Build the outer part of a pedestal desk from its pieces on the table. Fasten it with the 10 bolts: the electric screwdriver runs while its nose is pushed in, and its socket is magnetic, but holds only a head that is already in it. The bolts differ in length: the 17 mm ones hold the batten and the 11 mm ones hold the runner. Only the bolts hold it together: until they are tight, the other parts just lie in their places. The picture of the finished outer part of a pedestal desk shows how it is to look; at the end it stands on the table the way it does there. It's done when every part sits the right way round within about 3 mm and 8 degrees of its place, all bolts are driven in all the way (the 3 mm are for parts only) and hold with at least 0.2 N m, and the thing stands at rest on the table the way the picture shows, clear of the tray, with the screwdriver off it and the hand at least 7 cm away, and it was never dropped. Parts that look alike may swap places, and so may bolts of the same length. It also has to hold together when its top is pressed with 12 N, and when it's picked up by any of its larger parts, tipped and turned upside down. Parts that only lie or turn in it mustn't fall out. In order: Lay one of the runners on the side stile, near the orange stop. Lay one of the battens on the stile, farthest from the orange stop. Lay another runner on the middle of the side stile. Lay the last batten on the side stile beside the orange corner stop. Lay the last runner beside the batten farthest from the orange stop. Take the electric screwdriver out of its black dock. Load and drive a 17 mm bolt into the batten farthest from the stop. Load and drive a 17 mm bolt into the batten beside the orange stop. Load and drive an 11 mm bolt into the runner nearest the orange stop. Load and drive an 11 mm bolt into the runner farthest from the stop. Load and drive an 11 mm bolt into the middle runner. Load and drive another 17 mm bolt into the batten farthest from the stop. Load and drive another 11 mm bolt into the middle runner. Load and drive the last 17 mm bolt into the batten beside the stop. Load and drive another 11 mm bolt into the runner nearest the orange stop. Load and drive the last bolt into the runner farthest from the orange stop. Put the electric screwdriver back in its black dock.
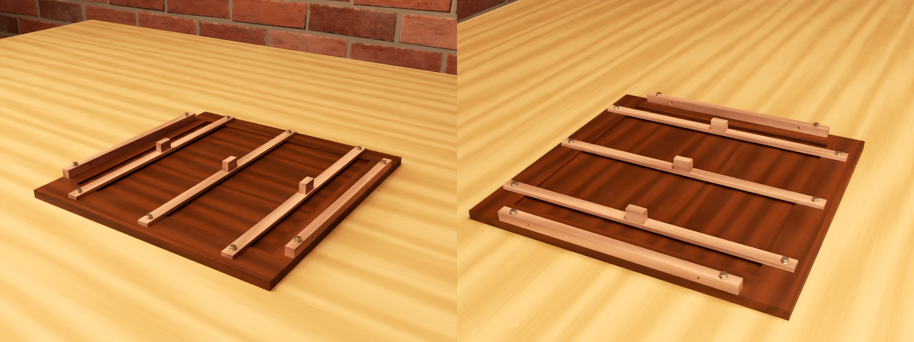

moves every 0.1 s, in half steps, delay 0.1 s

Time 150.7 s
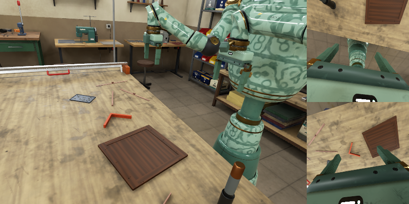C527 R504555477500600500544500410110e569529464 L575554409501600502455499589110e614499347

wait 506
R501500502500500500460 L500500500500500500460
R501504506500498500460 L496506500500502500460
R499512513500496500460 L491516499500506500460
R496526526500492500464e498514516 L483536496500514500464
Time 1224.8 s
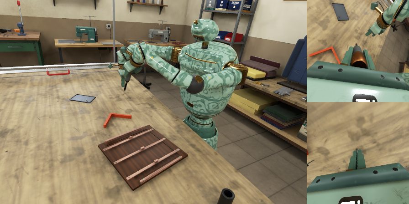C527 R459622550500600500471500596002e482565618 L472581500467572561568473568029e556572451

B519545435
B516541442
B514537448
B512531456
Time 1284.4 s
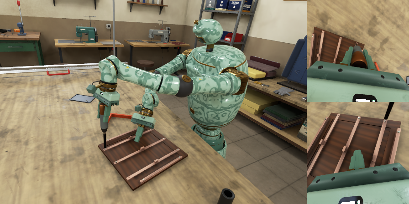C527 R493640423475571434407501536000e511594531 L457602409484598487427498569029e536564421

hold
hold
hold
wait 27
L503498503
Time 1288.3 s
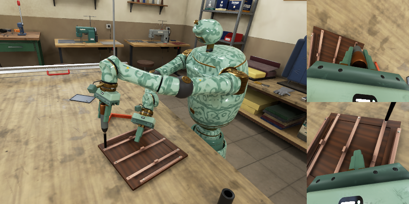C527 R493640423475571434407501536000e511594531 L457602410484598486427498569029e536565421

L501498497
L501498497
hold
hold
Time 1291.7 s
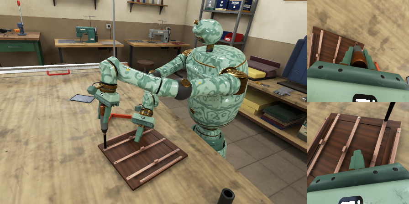C527 R493640423475571434407501536000e511594531 L457603410484598487427498569029e536567422

L497500497
L498500501
L503502503
L508502503
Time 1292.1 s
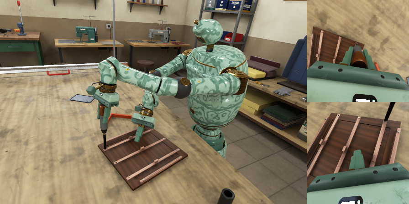C527 R493640423475571434407501536000e511594531 L456603409485598487427498569029e535566423

L508502503
L508500503
hold
L504500505
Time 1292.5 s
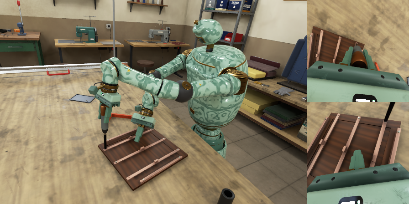C527 R493640423475571434407501536000e511594531 L457603410483598486427497569029e537569420

L499500507
L497500503
L499500498
L502500495
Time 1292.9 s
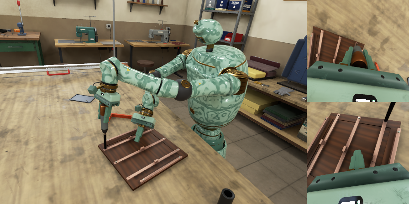C527 R493640423475571434407501536000e511594531 L457603410484598486427498569029e536568422

L502500495
L502500495
L502500495
L505500496
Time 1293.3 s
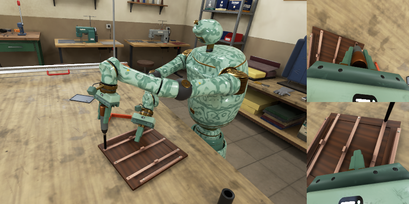C527 R493640423475571434407501536000e511594531 L457604409484598487427497569029e536568422

L508500499
L505500502
L500500504
L496500506
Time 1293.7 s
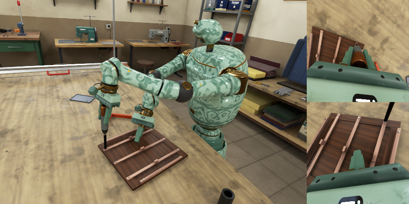C527 R493640423475571434407501536000e511594531 L457603409483598487427496569029e537569420

L496500506
L495500504
L495500504
L499500503
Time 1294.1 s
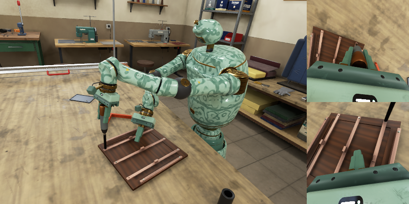C527 R493640423475571434407501536000e511594531 L457604410485598486427499569029e535567423

L504500500
L506500498
hold
hold
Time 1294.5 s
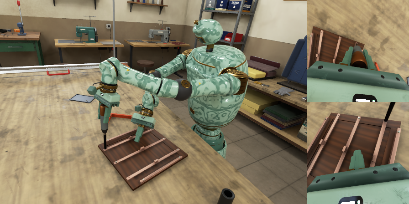C527 R493640423475571434407501536000e511594531 L457603409484598487427498569029e536568422

hold
Le488530529
hold
hold
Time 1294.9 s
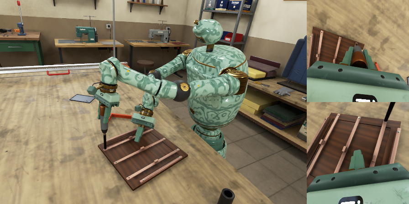C527 R493640422475571434407501536000e511594531 L457604409484598487428498569029e535570424

L502498499500500500500
hold
hold
L501500502
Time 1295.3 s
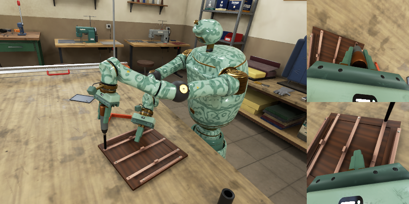C527 R493640423475571434407501536000e511594531 L457603409484598487427498569029e535572425

hold
hold
hold
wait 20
L503502501
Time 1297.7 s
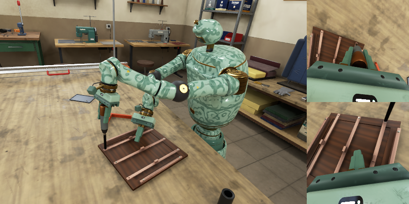C527 R493640423475571434407501536000e511594531 L457603410484598486428498569029e534571425

L503504501
L502506499
hold
hold
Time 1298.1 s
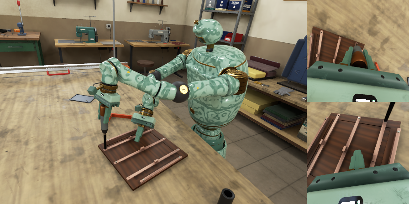C527 R493640423475571434407501536000e511594531 L457604410484598486428498569029e535572425

hold
hold
hold
hold
